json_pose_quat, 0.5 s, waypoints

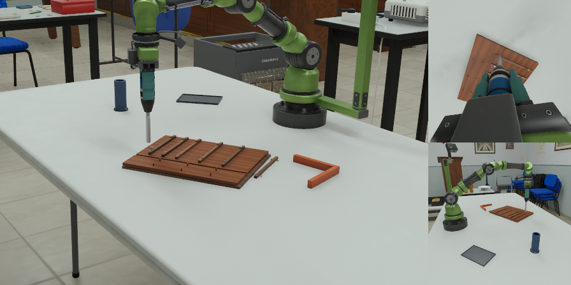R 567 29 179, 0 0 -100, -39 -92 0, 37. Camera 1341 1396 598, -55 -76 -33, -81 58 2
{"arm": {"position": [0.567, 0.029, 0.179], "rotation": [0.001, -0.980, 0.197, -0.001], "gripper": 0.037}}

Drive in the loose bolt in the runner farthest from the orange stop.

{"arm": {"position": [0.560, 0.033, 0.173], "rotation": [0.004, -0.980, 0.199, 0.002], "gripper": 0.000}}
